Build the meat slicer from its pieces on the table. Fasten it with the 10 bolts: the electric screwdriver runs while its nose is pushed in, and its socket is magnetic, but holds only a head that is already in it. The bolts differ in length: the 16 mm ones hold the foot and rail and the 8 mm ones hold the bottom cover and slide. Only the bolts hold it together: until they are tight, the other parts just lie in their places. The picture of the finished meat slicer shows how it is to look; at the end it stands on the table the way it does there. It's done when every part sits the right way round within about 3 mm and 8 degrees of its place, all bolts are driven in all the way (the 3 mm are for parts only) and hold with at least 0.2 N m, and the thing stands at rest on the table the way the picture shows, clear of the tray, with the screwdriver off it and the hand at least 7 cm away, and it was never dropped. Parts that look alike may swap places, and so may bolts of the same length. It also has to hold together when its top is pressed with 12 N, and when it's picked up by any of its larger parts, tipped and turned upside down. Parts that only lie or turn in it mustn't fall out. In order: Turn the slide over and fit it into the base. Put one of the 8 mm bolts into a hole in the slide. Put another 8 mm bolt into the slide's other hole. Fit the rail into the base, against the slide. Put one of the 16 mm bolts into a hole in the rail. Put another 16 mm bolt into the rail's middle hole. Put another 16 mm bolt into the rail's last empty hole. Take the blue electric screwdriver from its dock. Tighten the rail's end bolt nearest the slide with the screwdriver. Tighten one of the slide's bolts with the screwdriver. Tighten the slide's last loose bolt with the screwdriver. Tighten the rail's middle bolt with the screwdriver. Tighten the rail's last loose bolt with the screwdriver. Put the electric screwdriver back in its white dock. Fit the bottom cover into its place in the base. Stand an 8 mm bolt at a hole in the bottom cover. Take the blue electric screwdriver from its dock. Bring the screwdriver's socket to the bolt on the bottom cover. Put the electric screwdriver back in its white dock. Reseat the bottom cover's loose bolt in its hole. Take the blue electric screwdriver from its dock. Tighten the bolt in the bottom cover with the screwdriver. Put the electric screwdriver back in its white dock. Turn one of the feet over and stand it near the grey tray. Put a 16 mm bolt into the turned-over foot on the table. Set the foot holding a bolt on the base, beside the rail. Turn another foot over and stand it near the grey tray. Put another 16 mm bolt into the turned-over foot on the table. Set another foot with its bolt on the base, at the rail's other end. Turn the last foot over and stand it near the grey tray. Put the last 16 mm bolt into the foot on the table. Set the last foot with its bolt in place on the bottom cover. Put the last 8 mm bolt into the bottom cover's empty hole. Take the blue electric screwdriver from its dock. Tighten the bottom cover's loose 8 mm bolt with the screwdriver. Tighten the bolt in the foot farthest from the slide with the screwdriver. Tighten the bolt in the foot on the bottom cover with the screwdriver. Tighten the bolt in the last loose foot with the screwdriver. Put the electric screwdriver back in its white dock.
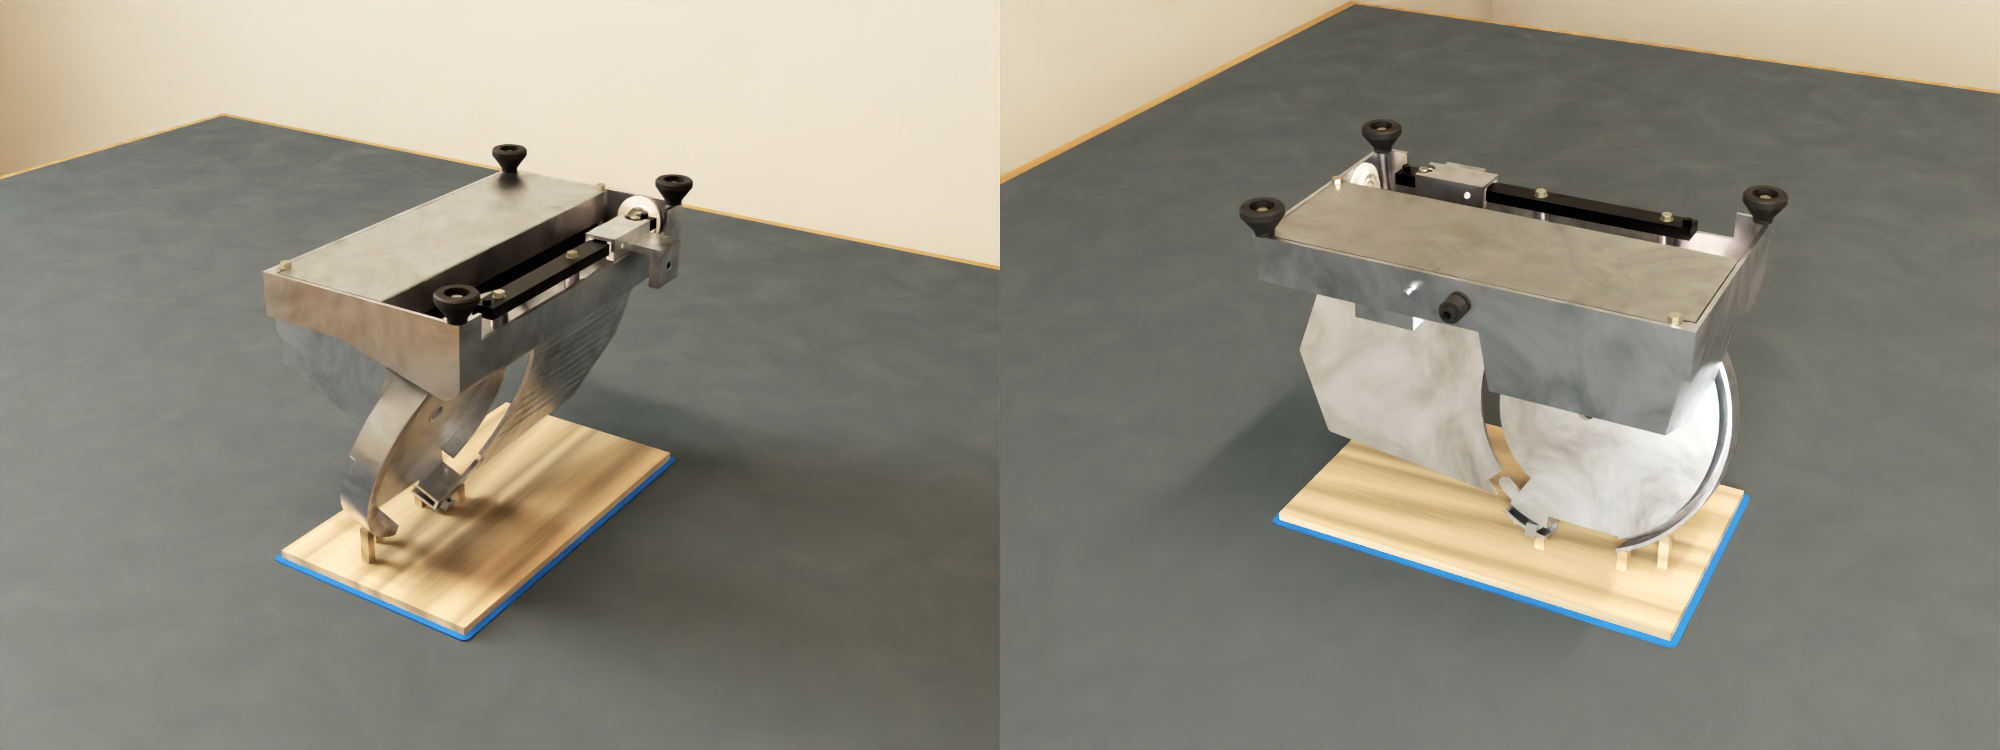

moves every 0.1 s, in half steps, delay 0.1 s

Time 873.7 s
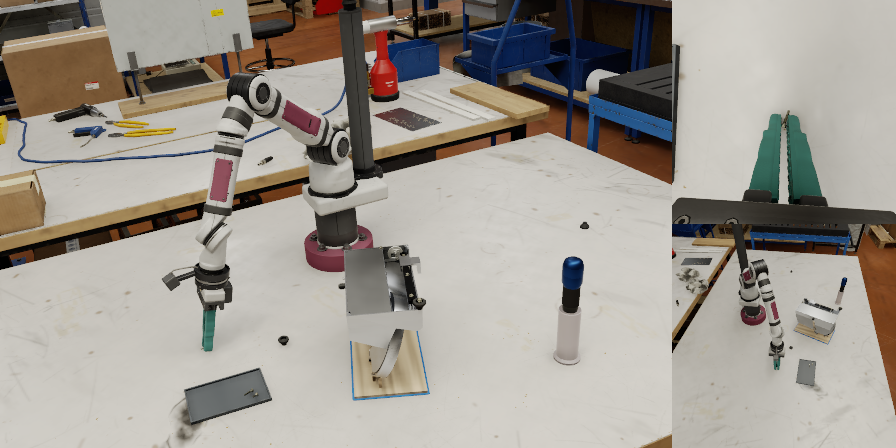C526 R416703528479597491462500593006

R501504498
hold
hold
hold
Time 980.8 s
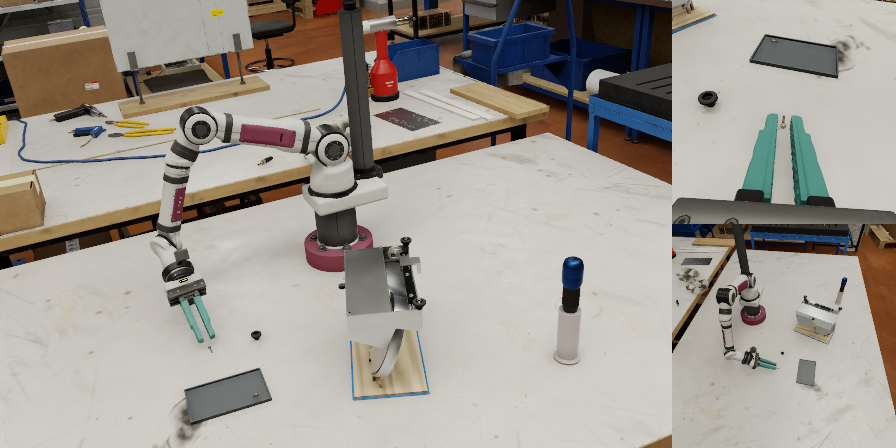C526 R416699528540549423411500454013

R503512490
R501510494
R501508498
R500506500
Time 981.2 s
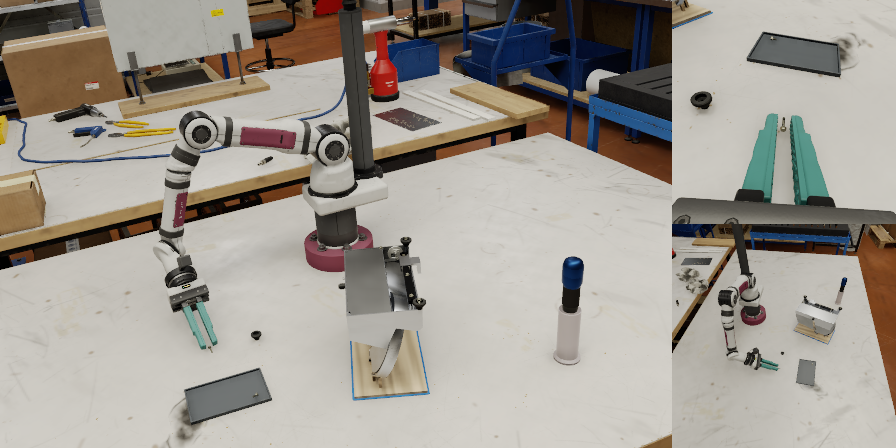C526 R417701527540549423411500454013

hold
R500502500
R500502500500502500487
hold
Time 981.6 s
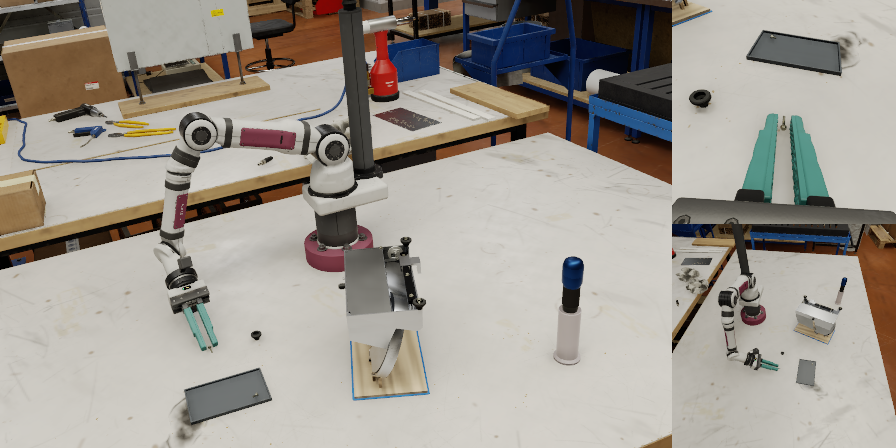C526 R417702527540549423411500454013

hold
hold
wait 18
R502498501
R503492499
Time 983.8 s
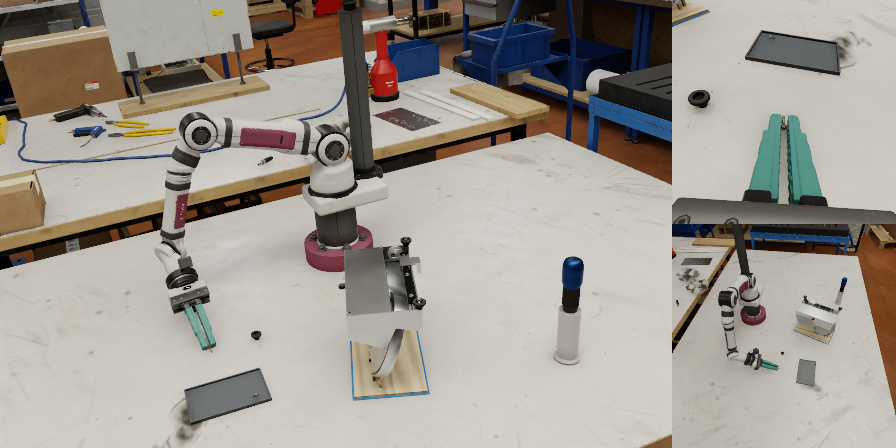C526 R417702527539549422411500455006

R503480499502498501500
R507466499503496499500
R520456497505492498500
R532450495511486497500
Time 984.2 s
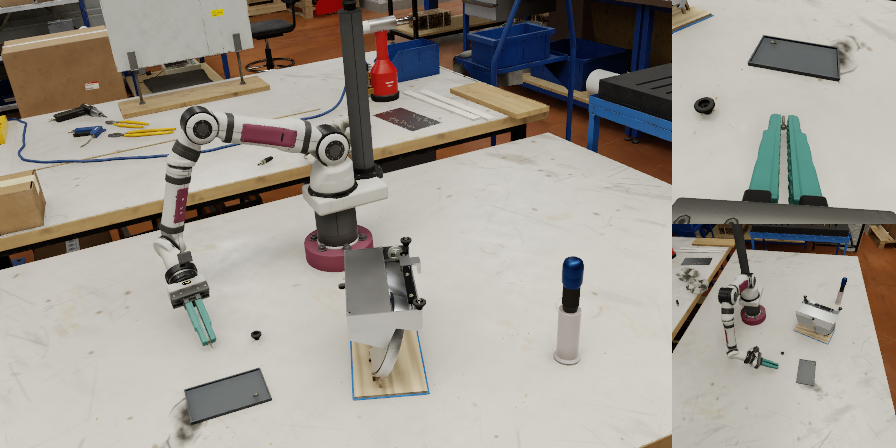C526 R418698527540550423411500454006

R544446495517482498500
R550448496522478498500
R552452497525476500500
R548456499527476501500
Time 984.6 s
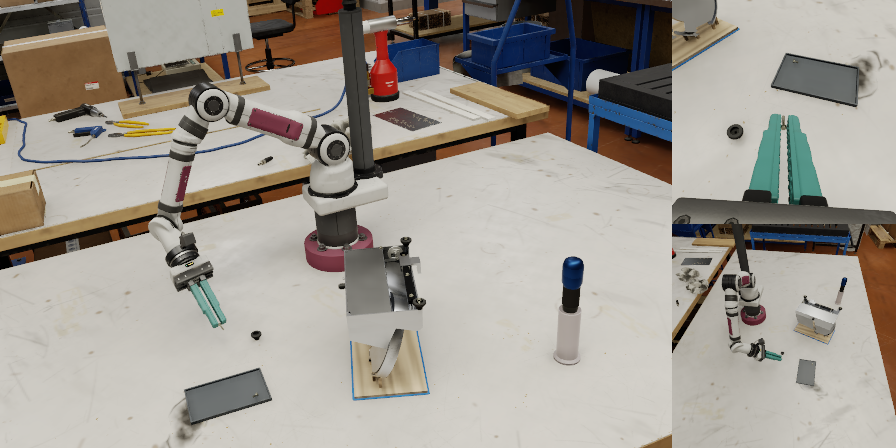C526 R428685526550561438418508443006

R543460501529480505500
R535464503529482509500
R528470504529484514500
R521472503528486515500
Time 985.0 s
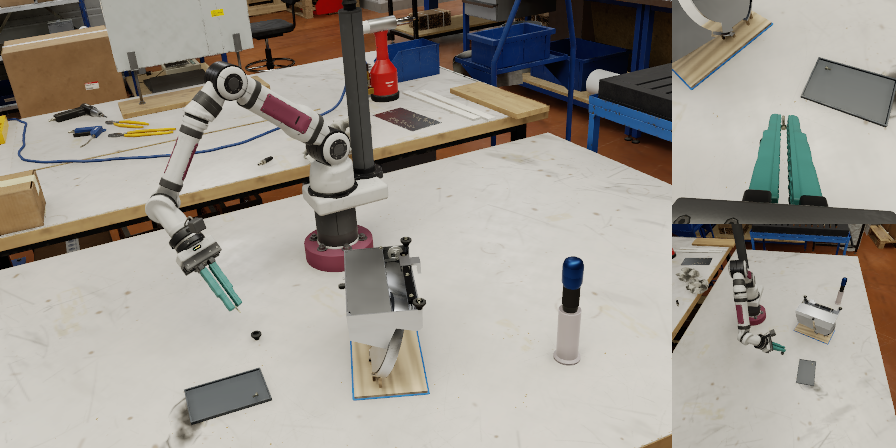C526 R436677527552575459426516434006

R516476500527490517500
R510480499528492520500
R506484501526494523500
R504488500525496525500
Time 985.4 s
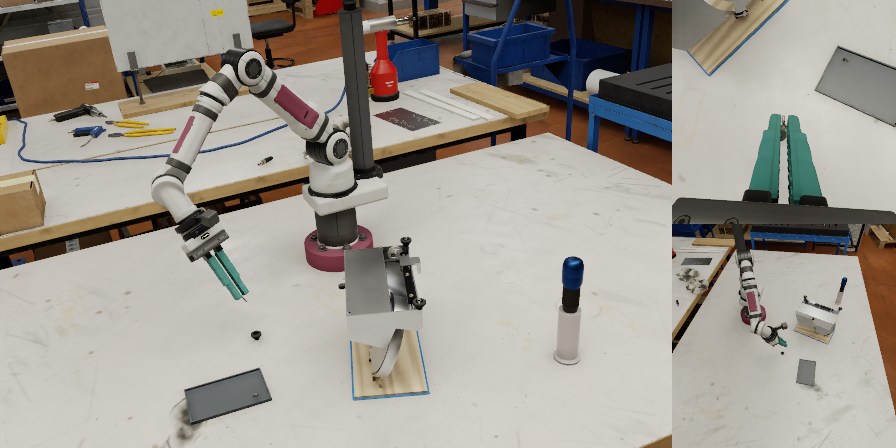C526 R439672528542588480428519433006

R503492499525500525500
R500498500525500525500
R499504502524502527500
R501508503523502529500
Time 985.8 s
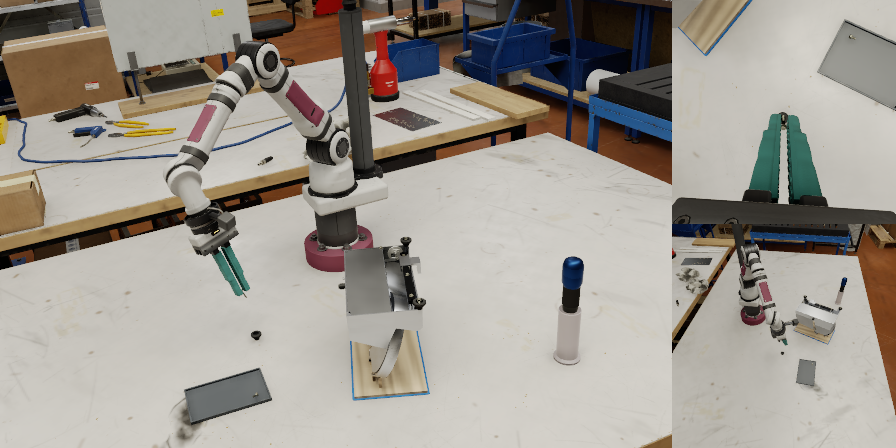C526 R438670528524597497425517436006

R502514505521502528500
R502522508521502528500
R503530511521502528500
R504536514521500528500
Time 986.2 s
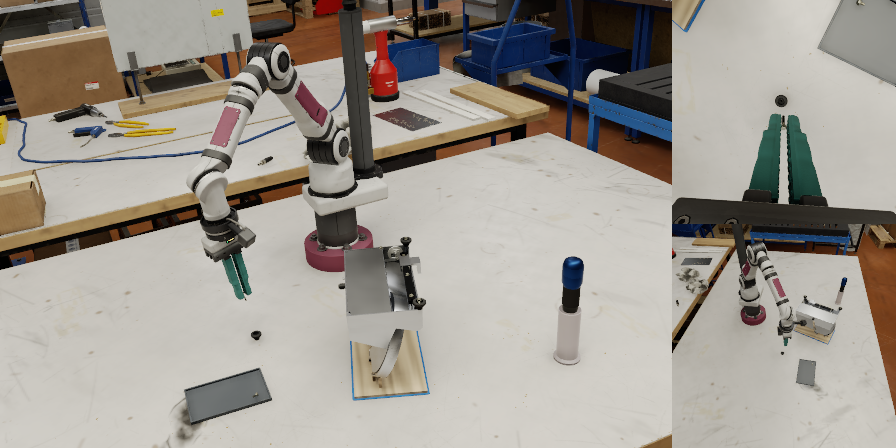C526 R439674529503599513421511439006

R506542515521500528500
R507548513518500526500
R505552512513498521500
R504552509510498515500
